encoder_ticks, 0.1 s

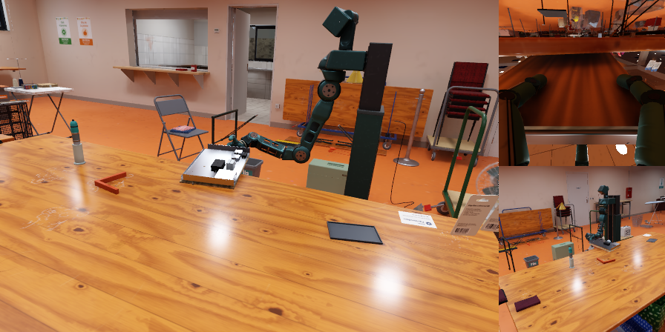R joints -9 11 97 64 -64 -125, 452 296 62, -18 98 9, -84 -20 50, 120, tips 0 -69 152, 59 34 152, -59 34 152. Torso joints 486. Base. Camera -119 1546 494, 33 -88 -34, -93 -37 5
1946,2168,3151,2773,1322,628,120,0,-69,152,59,34,152,-59,34,152,486,0,0,2048

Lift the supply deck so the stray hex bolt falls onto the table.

1949,2162,3117,2810,1340,591,105,0,-66,153,55,31,153,-59,34,152,486,0,0,2048
